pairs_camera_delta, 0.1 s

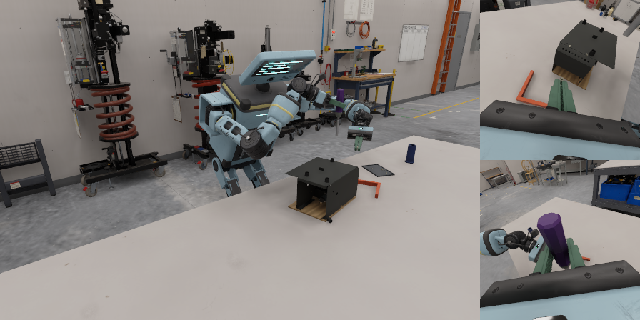R 438 -239 1275, 94 33 8, -4 35 -94, 27. L 552 -57 1384, -35 76 -55, -91 -12 40, 2. Base. Camera 624, -4 -94 -35

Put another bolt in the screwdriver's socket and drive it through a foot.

R: position x=+0 y=-1 z=+0 grip=-27 | L: position x=-18 y=-7 z=-13 rotation rx=-3.7 ry=+11.9 rz=+7.2 grip=+1 | base forward=+0 left=+0 turn_left=+0.0
